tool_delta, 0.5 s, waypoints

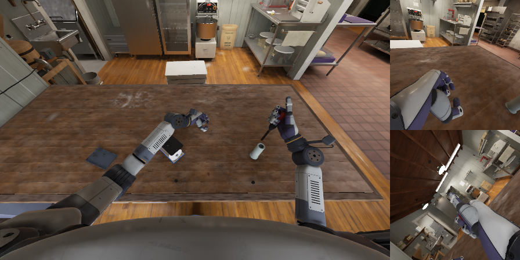R 293 368 388, -87 -21 44, 47 -16 87, 0, tips 68 94 80, 22 40 75, 5 33 61, -12 30 58, -27 40 69. L 75 566 469, 71 69 -16, -22 0 -98, 11, tips 18 -29 106, 18 -65 108, 6 -43 74, -10 -41 66, -22 -39 59. Base. Head 0 52. Camera 701, 0 79 61, 100 0 0

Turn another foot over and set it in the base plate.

R501500500500500500500t496502500i500500497m500502497r500501497l500502499 L500500500500500500499t500500501i499500500m500500500r500500500l501500500 B500370500 E496497
